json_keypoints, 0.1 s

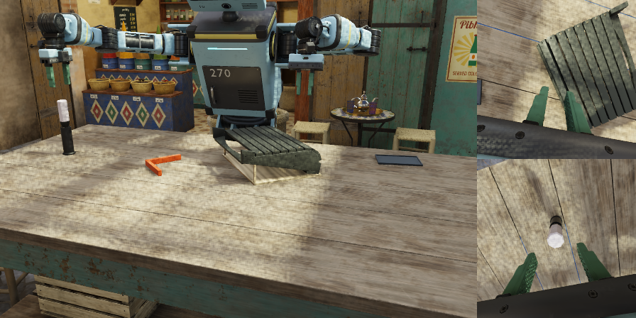R 594 -507 272, 0 -1 -100, -99 10 0, 62. L 486 371 255, 26 0 -96, 0 -100 0, 26. Base. Camera 1925 568 498, -91 -27 -32, -28 96 -1
{"right": {"points": [594.3, -506.9, 391.9, 635.4, -511.8, 272.0, 553.4, -503.2, 271.8]}, "left": {"points": [454.2, 370.7, 370.3, 485.9, 348.0, 254.5, 485.7, 394.0, 254.5]}, "base": [0.0, 0.0, 0.000]}

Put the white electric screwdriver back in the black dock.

{"done": true}
